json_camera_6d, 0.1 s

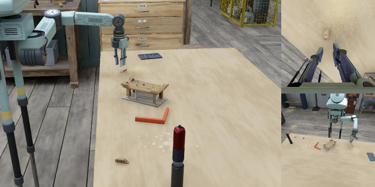R -122 -184 2091, 0 92 40, 84 22 -49, 30. Base. Camera 760, 0 -91 -41
{"arm": {"position": [-0.122, -0.184, 2.091], "rotation": [0.540, -0.340, 0.770, 0.842, 0.216, -0.495], "gripper": 0.030}, "base": [0.000, 0.000, 0.000]}

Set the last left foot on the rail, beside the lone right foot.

{"arm": {"position": [-0.122, -0.183, 2.098], "rotation": [0.520, -0.350, 0.779, 0.854, 0.207, -0.477], "gripper": 0.030}, "base": [0.000, 0.000, 0.000]}
